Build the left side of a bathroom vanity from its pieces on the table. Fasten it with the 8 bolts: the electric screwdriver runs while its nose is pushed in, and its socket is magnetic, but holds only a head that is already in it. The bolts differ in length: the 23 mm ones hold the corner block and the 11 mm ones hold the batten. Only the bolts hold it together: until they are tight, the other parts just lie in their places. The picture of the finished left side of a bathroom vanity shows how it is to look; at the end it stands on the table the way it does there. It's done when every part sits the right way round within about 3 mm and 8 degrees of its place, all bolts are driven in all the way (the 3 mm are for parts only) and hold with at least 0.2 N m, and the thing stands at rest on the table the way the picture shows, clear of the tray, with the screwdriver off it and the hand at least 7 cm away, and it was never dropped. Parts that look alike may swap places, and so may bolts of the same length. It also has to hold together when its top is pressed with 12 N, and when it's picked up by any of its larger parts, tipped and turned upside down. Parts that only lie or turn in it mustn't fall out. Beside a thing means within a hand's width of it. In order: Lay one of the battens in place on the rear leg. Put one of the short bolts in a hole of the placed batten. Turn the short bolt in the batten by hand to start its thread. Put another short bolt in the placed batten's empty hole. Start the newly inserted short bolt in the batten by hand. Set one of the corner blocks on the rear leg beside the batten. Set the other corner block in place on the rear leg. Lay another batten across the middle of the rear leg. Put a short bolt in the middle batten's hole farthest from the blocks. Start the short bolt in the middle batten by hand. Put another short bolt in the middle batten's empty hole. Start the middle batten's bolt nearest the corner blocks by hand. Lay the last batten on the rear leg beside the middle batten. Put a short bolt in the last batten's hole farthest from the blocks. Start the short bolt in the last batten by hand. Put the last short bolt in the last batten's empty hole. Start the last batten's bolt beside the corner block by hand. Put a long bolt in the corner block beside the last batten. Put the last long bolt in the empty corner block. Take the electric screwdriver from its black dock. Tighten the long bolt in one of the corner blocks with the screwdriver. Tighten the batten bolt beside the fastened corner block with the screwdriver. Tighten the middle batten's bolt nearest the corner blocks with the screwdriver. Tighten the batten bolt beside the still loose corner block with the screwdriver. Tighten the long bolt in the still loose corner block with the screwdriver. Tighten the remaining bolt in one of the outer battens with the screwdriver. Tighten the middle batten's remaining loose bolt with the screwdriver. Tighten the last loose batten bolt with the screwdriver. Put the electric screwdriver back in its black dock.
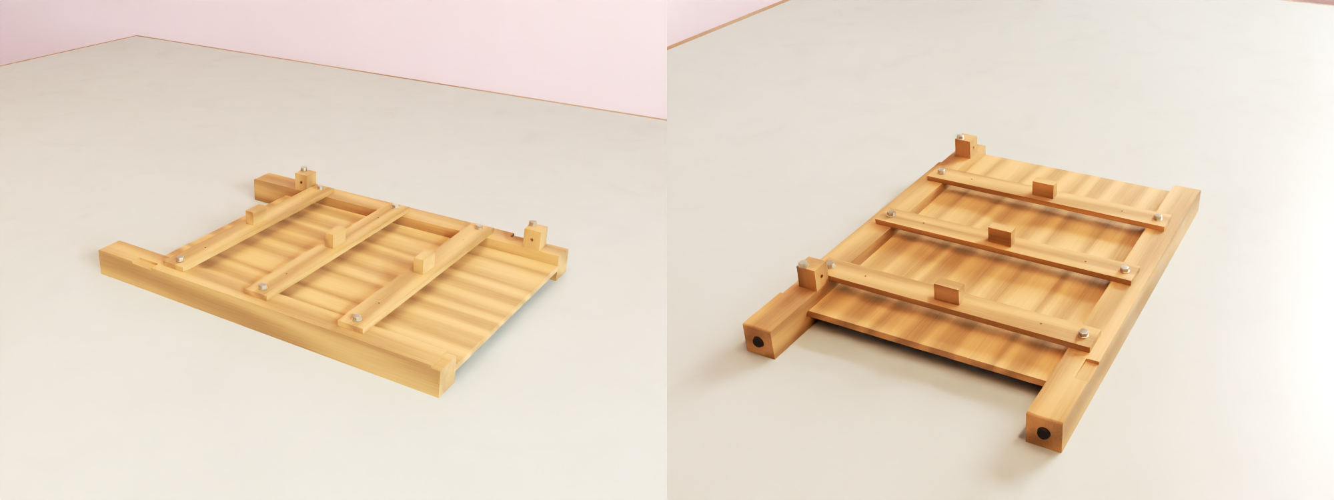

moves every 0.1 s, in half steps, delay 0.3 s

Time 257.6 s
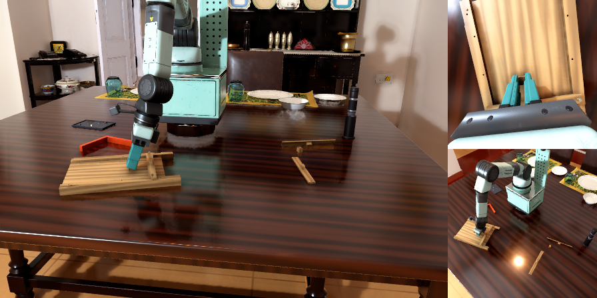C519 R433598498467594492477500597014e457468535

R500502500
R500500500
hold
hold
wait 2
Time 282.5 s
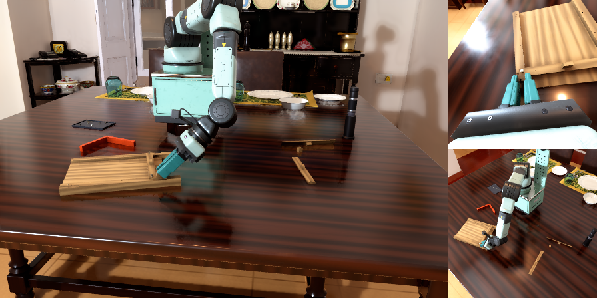C519 R457596483429567480473500596014e497486537

hold
hold
hold
hold
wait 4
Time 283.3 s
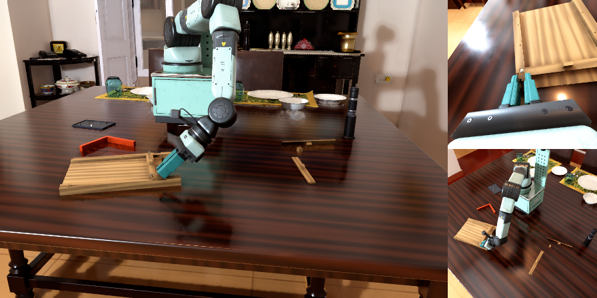C519 R457596483429567480473500596014e496486537

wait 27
R500500500500500500514
R500500500500500500510
hold
hold
hold
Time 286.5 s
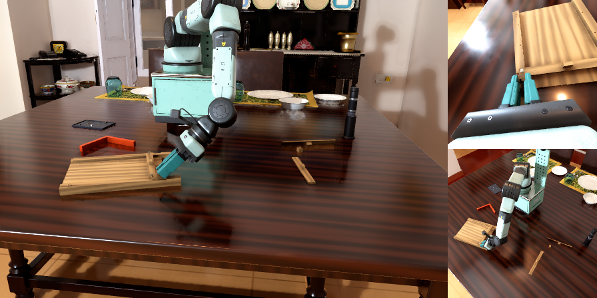C519 R457596483429567480473500596014e496486537

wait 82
R502494501499500497500
R509474504496502488500
R521458512494506472500
R540458522490512447500
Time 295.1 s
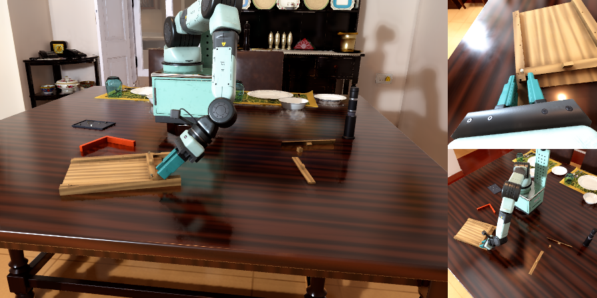C519 R457595483429568480473501596024e496485537

R557468533487516429500
R572474543487520426500
R581476552489524430506
R588478556492524437500
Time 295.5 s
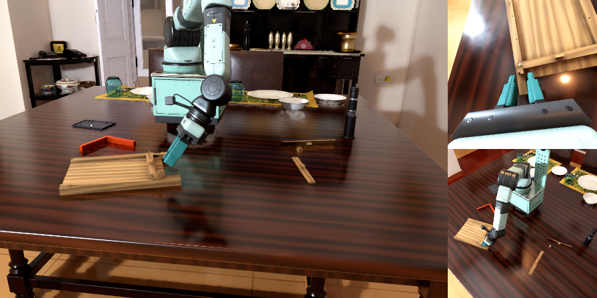C519 R467586489461589478486517598024e486466541

R591482558493524442500
R589488557495522451500
R588492556497522457500
R593494562497524462500
